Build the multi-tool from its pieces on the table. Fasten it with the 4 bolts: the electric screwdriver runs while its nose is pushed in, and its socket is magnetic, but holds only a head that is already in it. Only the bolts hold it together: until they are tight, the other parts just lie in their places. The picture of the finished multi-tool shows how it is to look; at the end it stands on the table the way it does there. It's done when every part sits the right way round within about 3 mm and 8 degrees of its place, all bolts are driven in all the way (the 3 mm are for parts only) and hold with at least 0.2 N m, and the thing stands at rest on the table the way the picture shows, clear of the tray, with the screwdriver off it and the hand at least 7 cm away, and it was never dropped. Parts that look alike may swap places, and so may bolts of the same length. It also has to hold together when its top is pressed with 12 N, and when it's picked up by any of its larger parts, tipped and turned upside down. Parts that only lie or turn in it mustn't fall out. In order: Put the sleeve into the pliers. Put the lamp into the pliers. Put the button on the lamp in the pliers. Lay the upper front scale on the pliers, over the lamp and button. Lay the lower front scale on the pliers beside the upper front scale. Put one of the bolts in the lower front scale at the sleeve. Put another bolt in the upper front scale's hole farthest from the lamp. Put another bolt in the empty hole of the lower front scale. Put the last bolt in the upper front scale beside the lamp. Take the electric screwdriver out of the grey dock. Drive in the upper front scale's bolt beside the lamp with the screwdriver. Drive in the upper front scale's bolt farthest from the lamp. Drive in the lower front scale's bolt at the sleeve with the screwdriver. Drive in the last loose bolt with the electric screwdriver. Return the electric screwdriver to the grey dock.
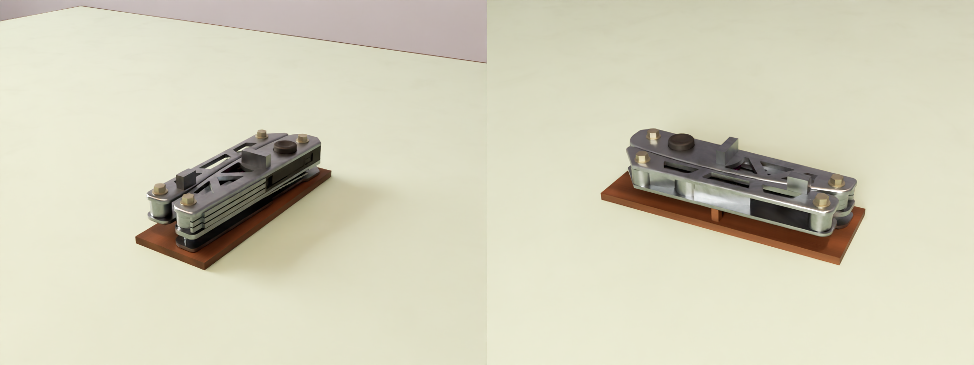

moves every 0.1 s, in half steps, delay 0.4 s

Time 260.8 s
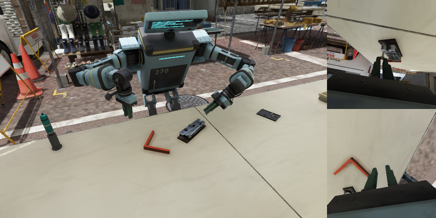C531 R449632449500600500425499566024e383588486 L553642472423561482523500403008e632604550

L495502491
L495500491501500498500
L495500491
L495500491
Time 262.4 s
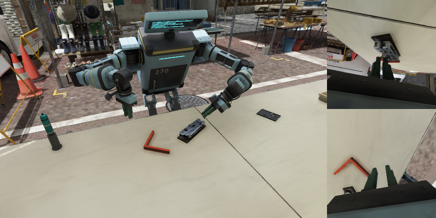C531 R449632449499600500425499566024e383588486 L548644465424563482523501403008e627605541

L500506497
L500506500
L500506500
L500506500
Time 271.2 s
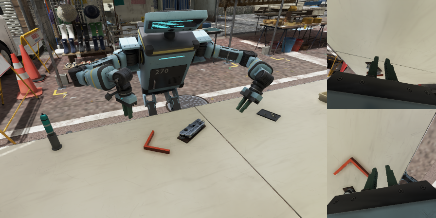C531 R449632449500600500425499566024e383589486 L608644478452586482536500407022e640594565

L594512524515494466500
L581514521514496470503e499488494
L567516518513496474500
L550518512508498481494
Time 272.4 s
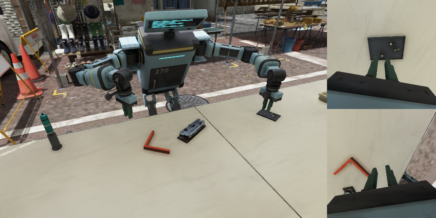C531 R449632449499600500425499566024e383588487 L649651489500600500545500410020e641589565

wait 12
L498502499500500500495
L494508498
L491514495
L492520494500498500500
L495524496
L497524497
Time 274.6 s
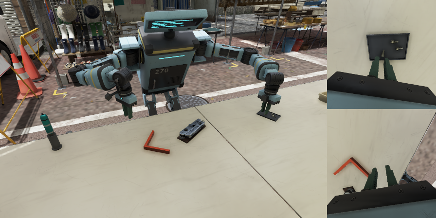C531 R449632449499600500425499566024e383588486 L647657488500600500545500411015e640591564

L500506500
hold
hold
hold
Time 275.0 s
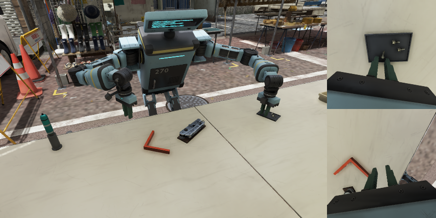C531 R449632449500600500425499566024e383588487 L647659488500600500545500411013e640592563

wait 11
L500500500500500500487
hold
hold
hold
hold
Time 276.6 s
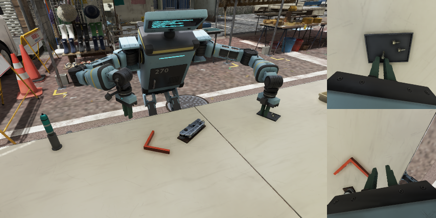C531 R449632449500600500425499566024e383588486 L647660488500600500545500411013e640593563

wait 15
L500498500
L500484500
L496468499
L470460496497506507500
L438462491493514515500e505486507
L416468487494518521500
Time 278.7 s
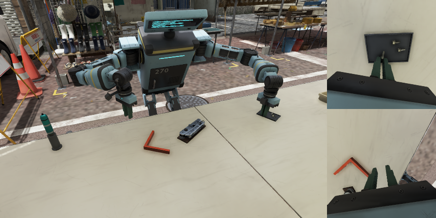C531 R449632449499600500425499566024e383588486 L647659488500600500545500411008e640592563

L404474485493520525500
L397480484493522528500
L393484486492522529500
L392486485493524531500e494508482
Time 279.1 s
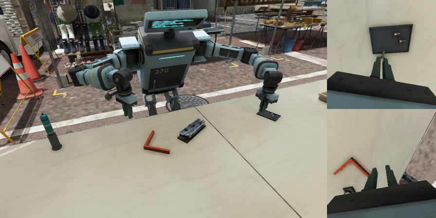C531 R449632449499600501425499566024e383588486 L638651486493600497539500408008e641590564

L392486485495524529500
L393488486497522529500
L394490485497522529500
L395490487499522530500
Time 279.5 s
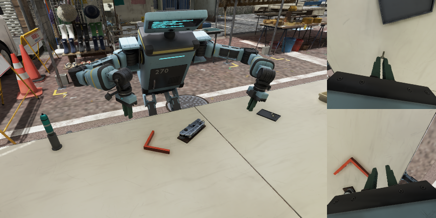C531 R449632449499600500425499566024e383589486 L615647483472596494523501403008e640592562

L395488490499522530500e477518458
L395490493502524530500
L397490492503524528500
L399492491503522528500
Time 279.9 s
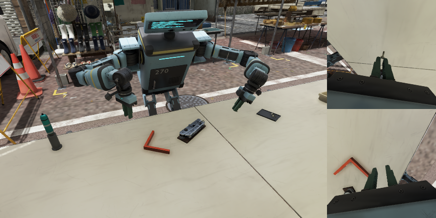C531 R449632449499600500425499566024e383589486 L591644479451587499506502400008e636596554

L405492491504520527500
L420496495505516522500
L436500497503514518500e469516465
L456502498503510512500
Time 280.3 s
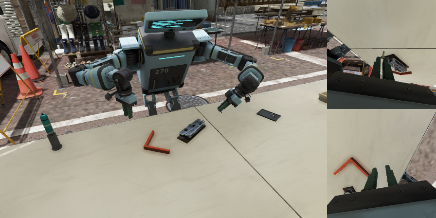C531 R449632449499600500425499566024e383588486 L568642477434575510487503401008e629602543

L468504498504506508500
L483502499
L494502501499502502500
hold
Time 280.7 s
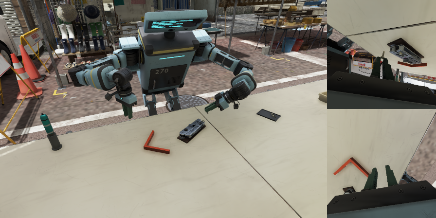C531 R449632449499600500425499566024e383588486 L552642476425563521475503403008e622606535

hold
hold
hold
hold
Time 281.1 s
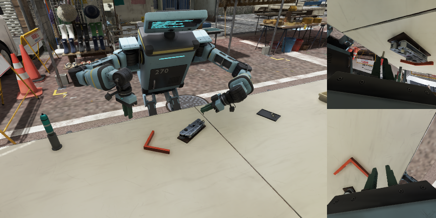C531 R449632449500600500425499566024e383588486 L549642476424561523472502404008e620607534

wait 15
L498500499
L495500496
L492500494
L492500491500500497500
L492500491
L491500492
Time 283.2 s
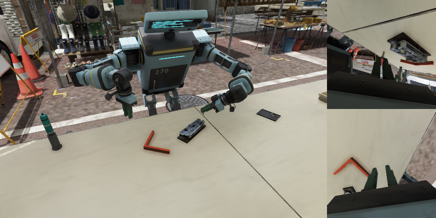C531 R449632449499600500425499566024e383588486 L548642476424561523472502404008e620607534

L491500492
L492498491
L492500491498500499500
L492502491
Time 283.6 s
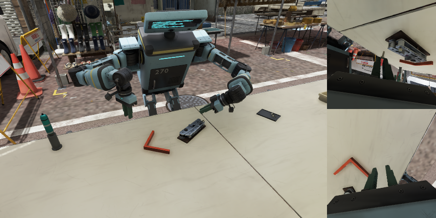C531 R449632449499600500425499566024e383588486 L546642474425561523472503404008e618607532

L493504492
L492504494500500497500
L492504494
L492504494
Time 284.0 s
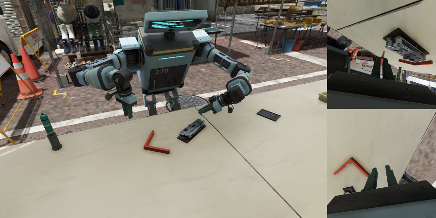C531 R449632449499600500425499566024e383588486 L545642472425562523472502404008e617607530

L492506494
L492508494
L493508492498500499500
L495508493
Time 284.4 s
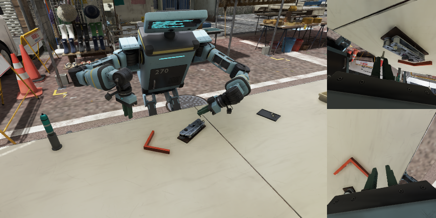C531 R449632449499600500425499566024e383588486 L543643471426563523472503404008e615607528

L497508497
L500508500
L501506498
L501506498
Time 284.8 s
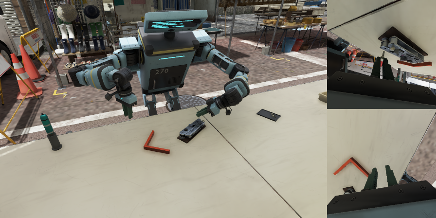C531 R449632449499600500425499566024e383588486 L541645469426563523472502404008e613607527

L500506500
hold
L499502502
L497502500502500501500
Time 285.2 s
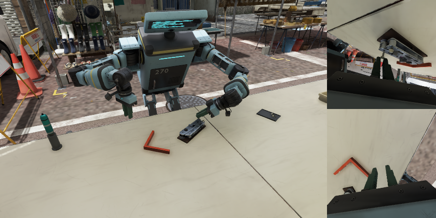C531 R449632449499600500425499566024e383588486 L542646469426564523472502404008e613608527

L498502499502500507500
L501500498503500512500
L503498500507500521500
L504498498507500526500
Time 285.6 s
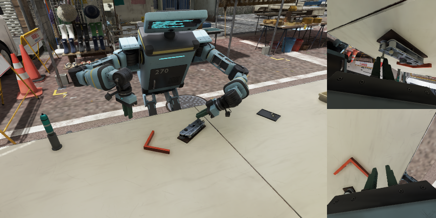C531 R449632449499600500425499566024e383588486 L541647469426563523472503404008e613609527

L504498498507500529500
L504498498509500527500
L504500498509500527500
L504500498507500526500
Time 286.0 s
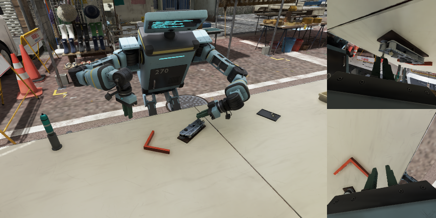C531 R449632449500600500425499566024e383588486 L542647469418551525472502404008e611613528

L504502498507500521500
L503502500505500517500
L501502498504500511500
L501504498
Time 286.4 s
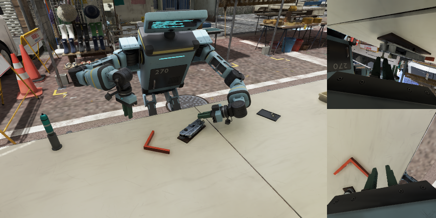C531 R449632449499600500425499566024e383588486 L543646468409531528471502404008e607618528

hold
hold
hold
hold
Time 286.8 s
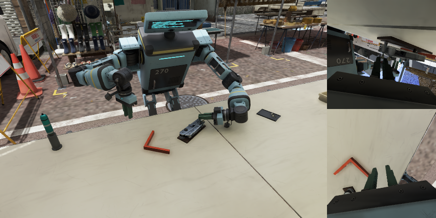C531 R449632449499600500425499566024e383588486 L544647468407523529471503404008e605620527

hold
L500500500500500500514
L500500500500500500506
hold
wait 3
